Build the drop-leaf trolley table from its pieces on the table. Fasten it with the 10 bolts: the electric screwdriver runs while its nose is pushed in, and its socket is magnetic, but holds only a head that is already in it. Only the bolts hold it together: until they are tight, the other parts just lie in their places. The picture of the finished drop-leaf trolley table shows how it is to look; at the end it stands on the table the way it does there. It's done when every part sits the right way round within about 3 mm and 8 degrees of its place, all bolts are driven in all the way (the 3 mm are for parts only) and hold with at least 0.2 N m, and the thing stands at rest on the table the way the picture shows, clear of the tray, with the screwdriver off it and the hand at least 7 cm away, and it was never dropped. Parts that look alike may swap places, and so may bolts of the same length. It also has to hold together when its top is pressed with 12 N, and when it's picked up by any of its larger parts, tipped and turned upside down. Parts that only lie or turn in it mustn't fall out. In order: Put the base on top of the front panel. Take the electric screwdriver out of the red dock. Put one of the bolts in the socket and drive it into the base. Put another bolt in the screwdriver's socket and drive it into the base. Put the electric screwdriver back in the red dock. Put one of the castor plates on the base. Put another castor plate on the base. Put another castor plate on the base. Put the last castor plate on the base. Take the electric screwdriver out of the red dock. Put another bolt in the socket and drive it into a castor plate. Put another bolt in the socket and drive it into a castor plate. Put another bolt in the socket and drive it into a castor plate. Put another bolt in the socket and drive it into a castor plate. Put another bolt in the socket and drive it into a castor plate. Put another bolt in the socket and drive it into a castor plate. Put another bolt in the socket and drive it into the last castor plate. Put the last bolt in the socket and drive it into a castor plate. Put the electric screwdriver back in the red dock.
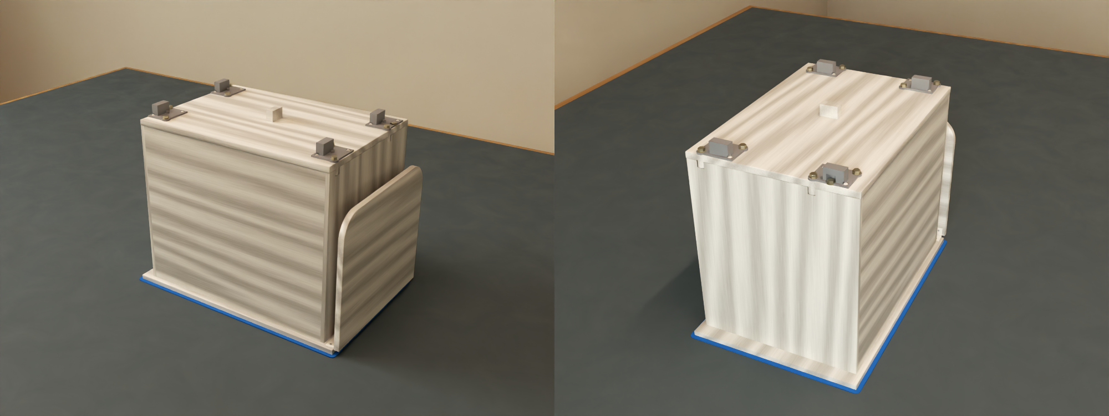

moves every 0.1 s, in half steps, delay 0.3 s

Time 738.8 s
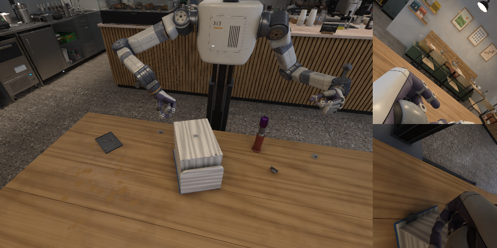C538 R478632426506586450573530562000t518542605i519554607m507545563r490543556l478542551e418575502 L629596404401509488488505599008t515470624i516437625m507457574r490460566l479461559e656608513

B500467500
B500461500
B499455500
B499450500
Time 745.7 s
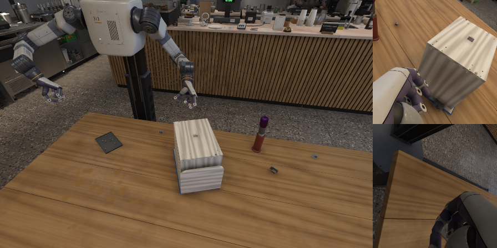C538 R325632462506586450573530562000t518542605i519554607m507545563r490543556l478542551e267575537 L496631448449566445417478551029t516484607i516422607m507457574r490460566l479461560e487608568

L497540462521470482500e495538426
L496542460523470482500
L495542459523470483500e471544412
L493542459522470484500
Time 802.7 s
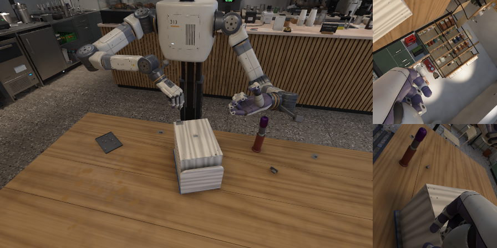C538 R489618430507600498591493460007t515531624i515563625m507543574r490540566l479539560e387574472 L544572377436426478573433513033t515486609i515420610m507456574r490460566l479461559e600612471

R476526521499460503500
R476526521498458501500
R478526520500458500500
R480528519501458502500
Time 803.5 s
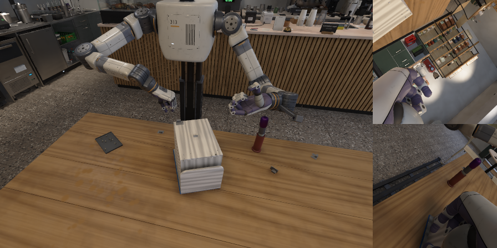C538 R480628439505600500599495516007t515531624i515563625m507543574r490540566l479539560e385574474 L544572377436426478573433513033t515486609i515420610m507456574r490460566l479461559e600612471

R481532517501460502500
R481534517499458503500
R483534516499460503500
R483536516499460503500
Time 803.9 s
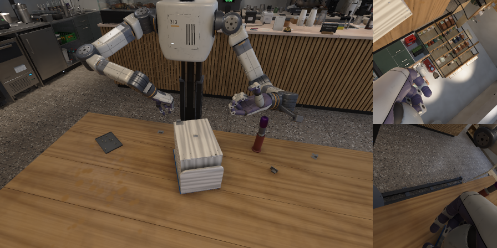C538 R476635443505600501590495543007t515531624i515563625m507543574r490540566l479539560e387576473 L544572377436426478573433513033t515486609i515420610m507456574r490460566l479461559e600612471

R483536516499460503500
R483538516499458503500e519506483
R485538515500458500500
R486540513500458500500
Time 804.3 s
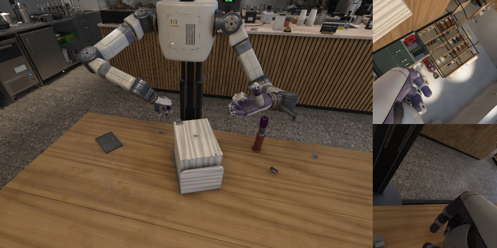C538 R472642446503600501575497567007t515531624i515563625m507543574r490540566l479539560e390579471 L544572377436426478573433513033t515486609i515420610m507456574r490460566l479461559e600612471

R484542513499460503500
R485542515499460503500
R484542513499460503500
R488540512499464503500
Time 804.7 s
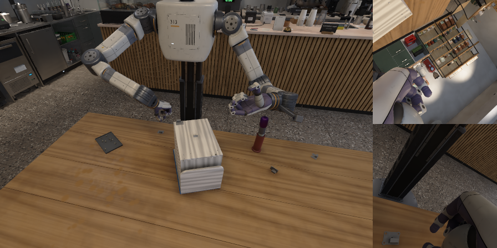C538 R469650449503600501552498585007t515531624i515563625m507543574r490540566l479539560e394581468 L544572377436426478573433513033t515486609i515420610m507456574r490460566l479461559e600612471

R489534509499468503500
R492526508500476500500
R493518505500484500500
R497512503500490500500
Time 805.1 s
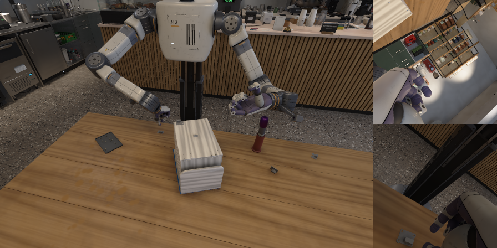C538 R465658452501600501528499596007t515531624i515563625m507543574r490540566l479539560e398583466 L544572377436426478573433513033t515486609i515420610m507456574r490460566l479461559e600612471

hold
hold
hold
R500500500
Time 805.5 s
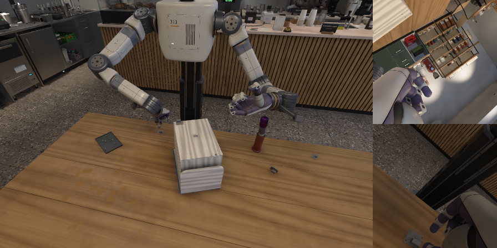C538 R464661452501600501518499598007t515531624i515563625m507543574r490540566l479539560e400584465 L544572377436426478573433513033t515486609i515420610m507456574r490460566l479461559e600612471

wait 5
Ri500499500
R500508500t500502499i500497499e502498495
R502522499498500501500t501507499i501492498m500500498r500500498l500500498
R502534499t501511497i502489496m500500497r500500497l501500497
R502538499t501511497i502489497m500500497
R500536500t499495502i499507502m499500502r500500502l500500502
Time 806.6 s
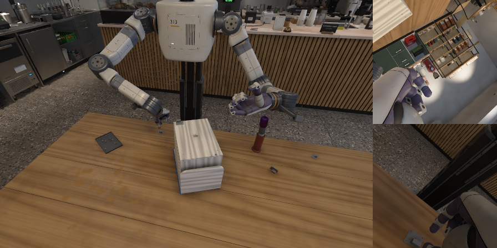C538 R464662452501600501518499598005t515532624i515561625m507543574r490540566l479539559e401584465 L544572377436426478573433513033t515486609i515420610m507456574r490460566l479461559e600612471

R500528500498500501500r500500502l500500502
R500522500m500500502
R500518500m500500501r500500501l500500501
R498514501
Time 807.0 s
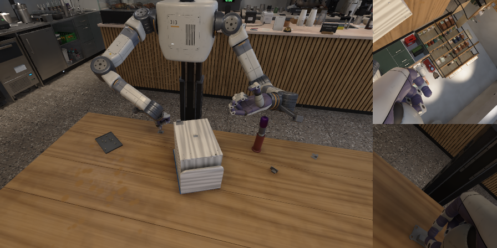C538 R465670452500600500518500598000t515537623i516556624m506543572r491540565l479539558e403588465 L544572377436426478573433513033t515486609i515420610m507456574r490460566l479461559e600612471

hold
R500502500
hold
hold
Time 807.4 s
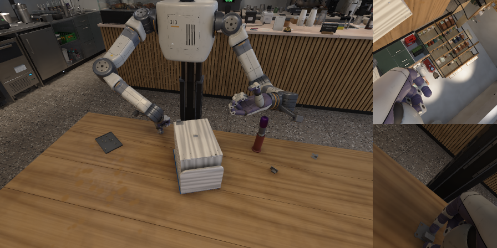C538 R464673452500600500518500598006t515532625i516562625m506543574r491540566l479539560e404589466 L544572377436426478573433513033t515486609i515420610m507456574r490460566l479461559e600612471

Rt500502499i500497500
R500502500t501506498i500497499m500500499r500500499l500500499
R500504500t501508498i501495498m500500497r500500497l500500497
Rl501500497
R500504500m500500497r500500497
Ri500498500m500500497r499500497l501501497
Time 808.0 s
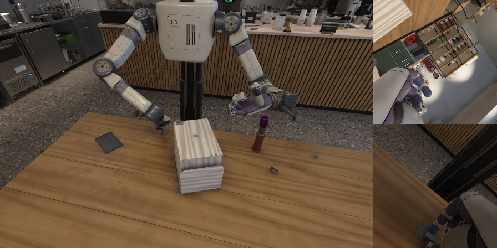C538 R464673452500600500518500598000t515537623i516559624m506543573r491540565l479539559e404589466 L544572377436426478573433513033t515486609i515420610m507456574r490460566l479461559e600612471

Rm500500497l500500498
R500502500m500500497r500500497l500500498
Rm500500497r500501498l500501499
Rl500501499
Rr500501499l500501499
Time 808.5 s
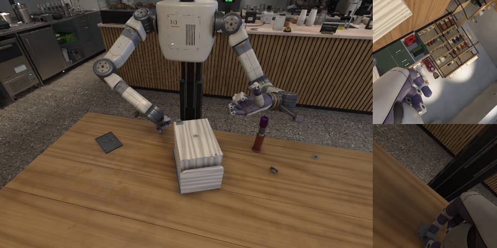C538 R464674452500600500518500598000t515538623i516558624m506544568r490540560l479539555e404589466 L544572377436426478573433513033t515486609i515420610m507456574r490460566l479461559e600612471

Rr500501499
Rm500501499
hold
R500504500e502532525
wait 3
Rt500503499
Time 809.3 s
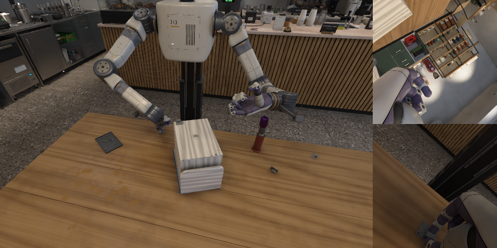C538 R465674452500600500518500598000t515538623i516557624m506545566r490542559l479540553e404593469 L544572377436426478573433513033t515486609i515420610m507456574r490460566l479461559e600612471

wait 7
R498492501
R498478501
R500456500500502500500
R502440499500508500500
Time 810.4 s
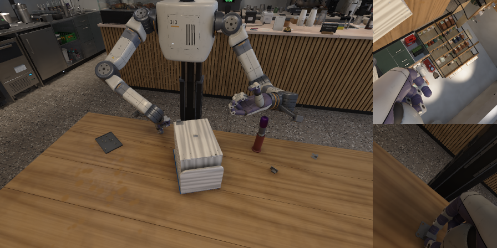C538 R465673452500600500518500598000t515538623i516558624m506545566r490542559l479540553e404593469 L544572377436426478573433513033t515486609i515420610m507456574r490460566l479461559e600612471

R503428497500518500500
R502426495500530500500
R503422488500538500500
R506420482502542499500
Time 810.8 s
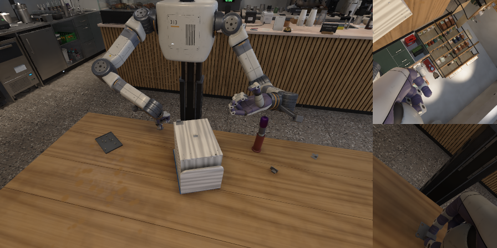C538 R465663452500600500523500597000t515538623i516558624m506545566r490542559l479540553e400589469 L544572377436426478573433513033t515486609i515420610m507456574r490460566l479461559e600612471

R508422477502540499500e473468503
R509424475500540500500
R512426471500540500500
R513428470500542500500
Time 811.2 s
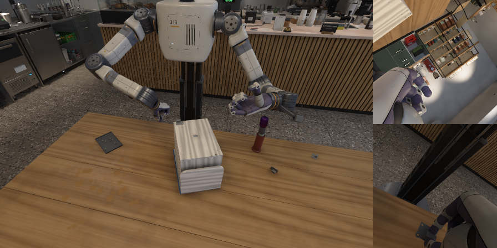C538 R466647449500600500549500587000t515538623i516558624m506545566r490542559l479540553e393584471 L544572377436426478573433513033t515486609i515420610m507456574r490460566l479461559e600612471

R513436470502540499500
R513442470500540500500
R512448471500540500500
R512452471500542500500
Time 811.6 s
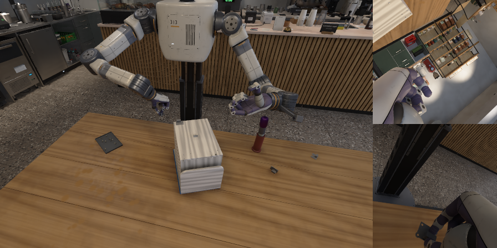C538 R468632443500600500571500570000t515538623i516558624m506545566r490542559l479540553e390579471 L544572377436426478573433513033t515486609i515420610m507456574r490460566l479461559e600612471

R511454469499542498500
R512454467499540498500e490478498
R516460465500540500500
R517466462500540500500
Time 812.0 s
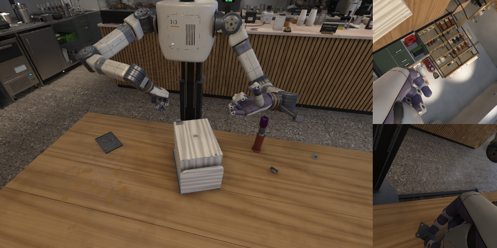C538 R471622437500600500588500547000t515538623i516558624m506545566r490542559l479540553e387575472 L544572377436426478573433513033t515486609i515420610m507456574r490460566l479461559e600612471

R517472462500540500500
R516480461500540500500
R515488459498540501500
R517496458497542499500
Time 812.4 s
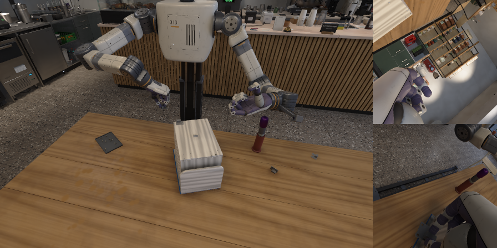C538 R474615430500600501598500521000t515538623i516558624m506545566r490542559l479540553e387572470 L544572377436426478573433513033t515486609i515420610m507456574r490460566l479461559e600612471

R521498456499540498500
R522500454500540500500
R521500452500540500500
R520500450498542501500
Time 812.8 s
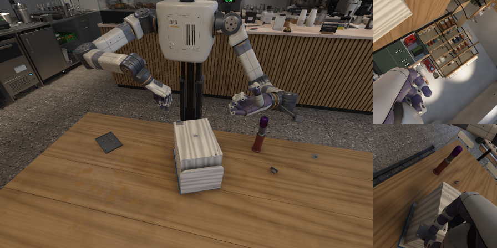C538 R478613421500600500600500492000t515538623i516558624m506545566r490542559l479540553e388572469 L544572377436426478573433513033t515486609i515420610m507456574r490460566l479461559e600612471

R522500449498540501500t501503499e519494479
R521500448497540499500
R521500448499540498500t501503500
R521500448500542500500t501502500i500497499
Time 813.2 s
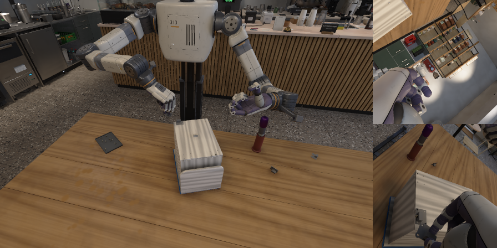C538 R482613411500600500594501465000t515538623i516558624m506545566r490542559l479540553e392571465 L544572377436426478573433513033t515486609i515420610m507456574r490460566l479461559e600612471

R522500445498542501500
R526500439498540501500t500503499
R531500426498540501500
R536498417500540500500
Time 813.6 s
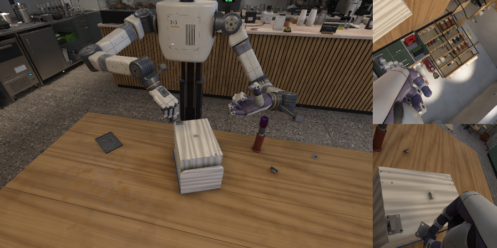C538 R486613400500600500580500440000t516538624i516558624m506545566r490542559l479540553e398571460 L544572377436426478573433513033t515486609i515420610m507456574r490460566l479461559e600612471

R537498413498542501500
R536500411498542501500
R534500416498542501500e578488463
R531500424498540501500
